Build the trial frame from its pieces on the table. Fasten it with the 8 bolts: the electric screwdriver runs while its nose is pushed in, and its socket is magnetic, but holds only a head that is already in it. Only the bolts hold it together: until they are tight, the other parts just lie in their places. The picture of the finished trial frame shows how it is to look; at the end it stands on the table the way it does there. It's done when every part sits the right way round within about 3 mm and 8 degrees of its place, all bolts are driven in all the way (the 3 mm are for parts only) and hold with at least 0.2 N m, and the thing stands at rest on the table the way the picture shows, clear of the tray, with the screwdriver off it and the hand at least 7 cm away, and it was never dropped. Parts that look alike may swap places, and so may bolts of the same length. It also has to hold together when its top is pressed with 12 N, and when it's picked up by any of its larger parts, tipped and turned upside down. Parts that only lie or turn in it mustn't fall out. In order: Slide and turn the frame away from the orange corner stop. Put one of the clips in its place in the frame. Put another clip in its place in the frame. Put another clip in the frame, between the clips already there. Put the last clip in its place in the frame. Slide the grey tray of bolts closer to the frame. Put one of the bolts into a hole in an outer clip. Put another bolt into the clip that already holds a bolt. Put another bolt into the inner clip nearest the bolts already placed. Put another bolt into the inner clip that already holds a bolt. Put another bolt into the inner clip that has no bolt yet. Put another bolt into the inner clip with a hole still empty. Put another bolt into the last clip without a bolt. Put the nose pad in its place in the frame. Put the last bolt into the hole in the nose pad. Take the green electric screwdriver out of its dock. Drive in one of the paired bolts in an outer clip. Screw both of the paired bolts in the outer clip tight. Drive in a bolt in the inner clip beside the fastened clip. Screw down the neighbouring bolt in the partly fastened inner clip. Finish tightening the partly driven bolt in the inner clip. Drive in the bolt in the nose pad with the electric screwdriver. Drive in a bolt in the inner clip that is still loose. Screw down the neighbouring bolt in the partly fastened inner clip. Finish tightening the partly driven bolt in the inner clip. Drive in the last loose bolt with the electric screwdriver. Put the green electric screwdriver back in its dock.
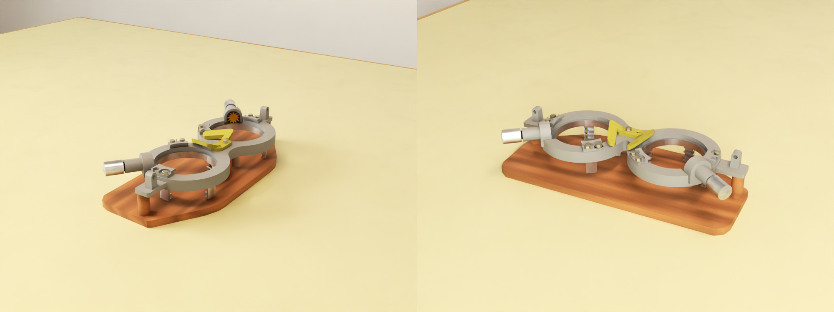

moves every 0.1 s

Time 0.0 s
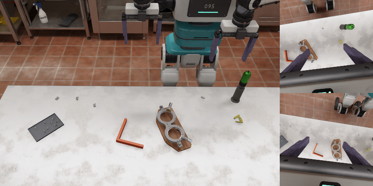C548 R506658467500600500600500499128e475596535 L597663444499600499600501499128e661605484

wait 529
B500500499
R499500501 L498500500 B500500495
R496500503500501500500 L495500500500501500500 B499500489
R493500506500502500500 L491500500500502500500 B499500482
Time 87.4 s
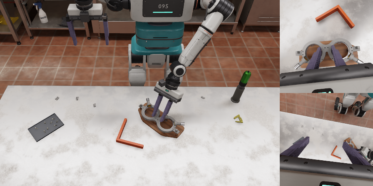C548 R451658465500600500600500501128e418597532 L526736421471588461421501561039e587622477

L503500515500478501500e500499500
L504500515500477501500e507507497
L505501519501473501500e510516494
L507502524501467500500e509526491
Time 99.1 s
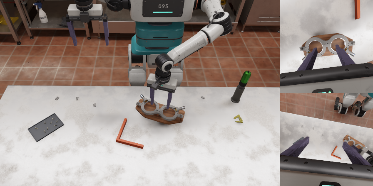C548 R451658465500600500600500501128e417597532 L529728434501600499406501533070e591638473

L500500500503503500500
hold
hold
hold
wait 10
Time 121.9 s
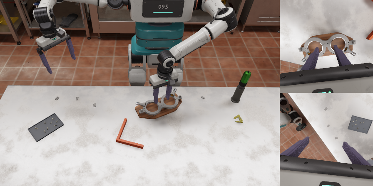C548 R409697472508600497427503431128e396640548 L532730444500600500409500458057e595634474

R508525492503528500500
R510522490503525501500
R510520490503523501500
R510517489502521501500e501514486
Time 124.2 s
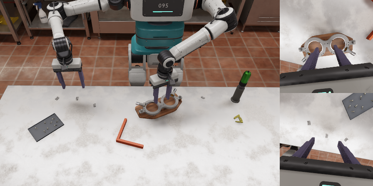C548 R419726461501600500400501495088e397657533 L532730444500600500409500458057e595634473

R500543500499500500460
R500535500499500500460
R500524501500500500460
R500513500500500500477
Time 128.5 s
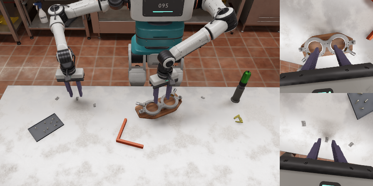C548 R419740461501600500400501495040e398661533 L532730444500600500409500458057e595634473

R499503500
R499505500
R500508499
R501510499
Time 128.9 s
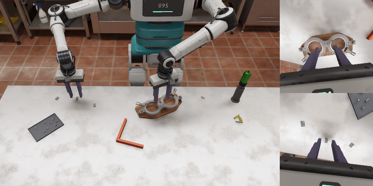C548 R418742461501600500400501496040e398661532 L532730444500600500409500458057e595634473

R501511500
R500509500
R500507500
R500505500
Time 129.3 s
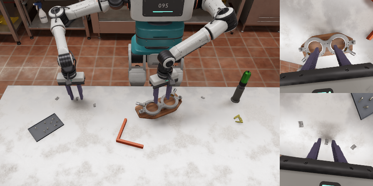C548 R419746461501600500400501495040e399663532 L532730444500600500409500458057e595634473

R500503500
hold
hold
R500500500500500500497
hold
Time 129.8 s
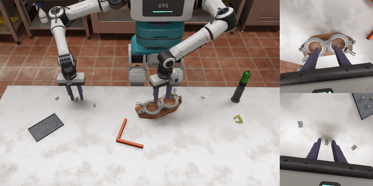C548 R419747461501600500400501496040e399663532 L532730444500600500409500458057e595634473

hold
hold
R500500500500500500497
hold
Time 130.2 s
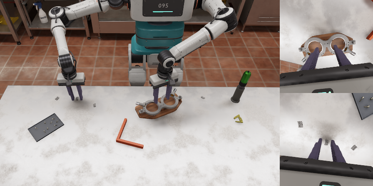C548 R419747461501600500400501496034e399663532 L532730444500600500409500458057e595634473

R500500500500500500497
hold
R500500500500500500497
hold
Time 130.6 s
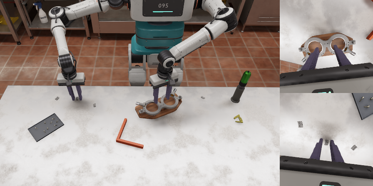C548 R419747461501600500400501496028e399663532 L532730444500600500409500458057e595634473

R500500500500500500497
hold
R500500500500500500497
hold
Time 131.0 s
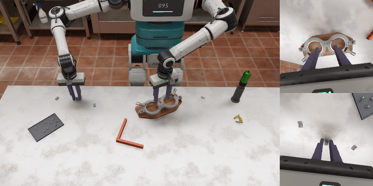C548 R419747461501600500400501496022e399663532 L532730444500600500409500458057e595634473

R500500500500500500497
hold
R500500500500500500497
hold
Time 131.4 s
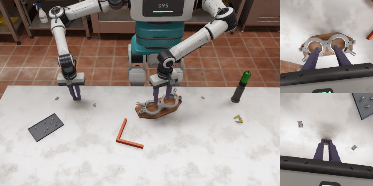C548 R419747461501600500400501496016e399663532 L532730444500600500409500458057e595634473

R500500500500500500497
hold
R500500500500500500497
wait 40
R500498500 L502500501
R500495500 L507500503
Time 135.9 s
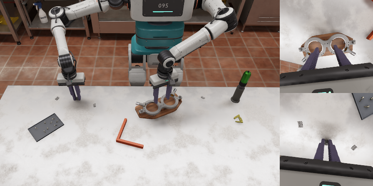C548 R419747461501600500400501495014e399663532 L532730444500600500409500458057e596633473

R502492500 L514499506
R508488498500499500500 L524499511
R517485495500498500500 L532499516
R528484492500497501500 L538499519
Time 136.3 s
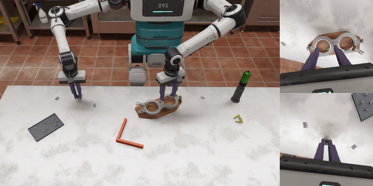C548 R422742460501600500400501494014e399663531 L542729449500600500409500458057e605630475

R537486490500496501500 L541498520
R544490488500495500500 L543497519
R547491487500494500500 L541498518
R548490487500494500500 L536498515
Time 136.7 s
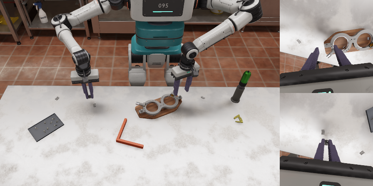C548 R441737455500600499401500487014e404670520 L560728457499600500409499458057e623626481

R549490487500494500500 L528499512
R548492485500494500500 L520500508
R549494484500494500500 L511500505
R550494486499494500500 L504499502e501496502
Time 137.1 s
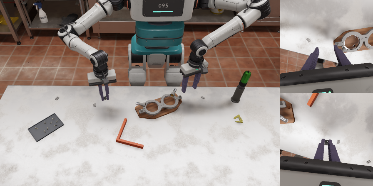C548 R462733448500600500403499477014e415676505 L569728461500600500409500458057e632626486

R550494488499494500500
R550494488500494500500e533502469 L500500500
R550495487500494500500e533493468
R550495487499494500500
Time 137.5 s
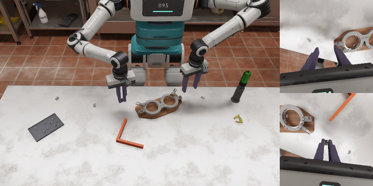C548 R484730443499600499405499469014e429677491 L570728461500600500409500458057e631625486

R549497487499494500500
R548499487499494500500
R543502487499495500500
R533503489500496500500
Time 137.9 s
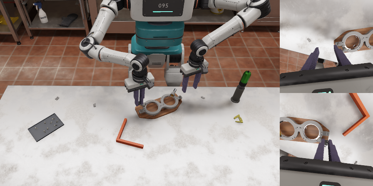C548 R505730437498600499408498461014e447676481 L570728461500600500409500458057e631625486

R522504492500497500500
R512504496
R505504499
hold
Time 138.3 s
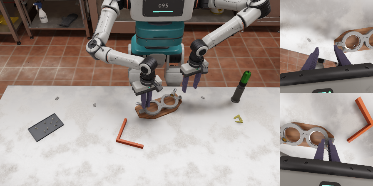C548 R511732435498600499409498458014e453676479 L570728461500600500409500458057e631625486

hold
hold
hold
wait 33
R500501500
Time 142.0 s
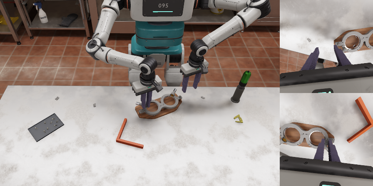C548 R512732435498600499409498458014e453676479 L570728461500600500409500458057e631625486

R500503500
R500505500
R500506500
R500508500
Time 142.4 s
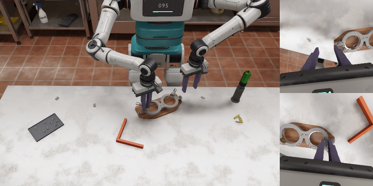C548 R512734435498600499409498458014e453677479 L570728461500600500409500458057e631625486

R500508499
R500507499
R500505500
R499503500
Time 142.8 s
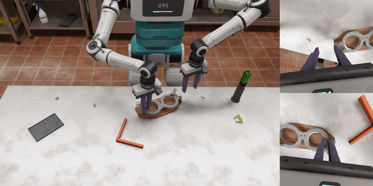C548 R512737434498600499409498458014e453678480 L570728461500600500409500458057e631625486

R499502500
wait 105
R500501500500500500504
hold
hold
hold
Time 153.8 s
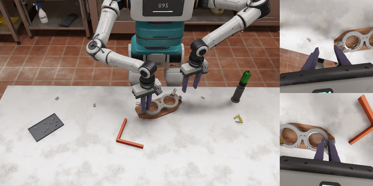C548 R512737434499600498409498458018e453678480 L570728461500600500409500458057e631625486

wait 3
R499500500
R499498500
R499494500
R500490500
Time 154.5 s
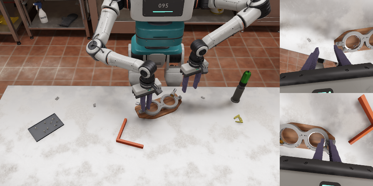C548 R511736435499600499409498458018e452677480 L570728461500600500409500458057e631625486

R500487500
R498485501500500500522
R491485502
R483487504500502500500
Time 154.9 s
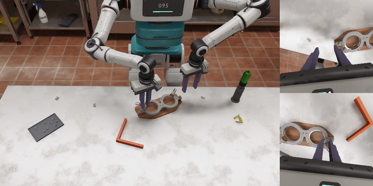C548 R510730435499600498409498458018e451675479 L570728461500600500409500458057e631625486

R470493507500503500500e470489507
R460498510501504500500
R454501511501504499500
R451504511501504499500
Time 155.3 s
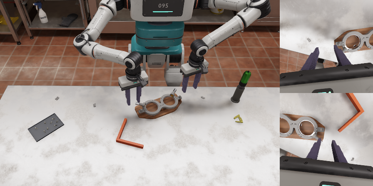C548 R493728439499600498407499463040e435672485 L570728461500600500409500458057e631625486

R451507509501505500500
R453510509501505500500
R453511509500505500500
R452511510500505500500
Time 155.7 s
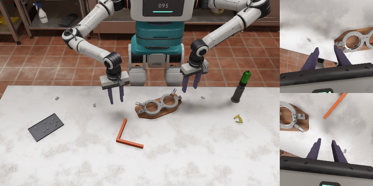C548 R472732443500600499404499471040e420672497 L570728461500600500409500458057e631625486

R452513510501504500500
R454514510501504500500
R459513509500504500500
R465511507500504500500
